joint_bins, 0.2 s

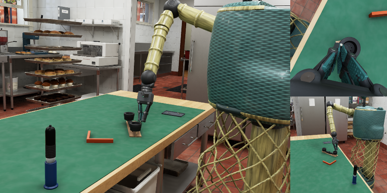R joints 113 -6 39 115 -79 -12 -9, 484 194 92, -12 33 -94, 93 36 0, 6. Torso joints 746. Base. Camera -456 1397 523, 60 -78 -20, -78 -62 5

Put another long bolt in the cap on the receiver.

128 128 128 128 128 128 128 46 128 128 128 128
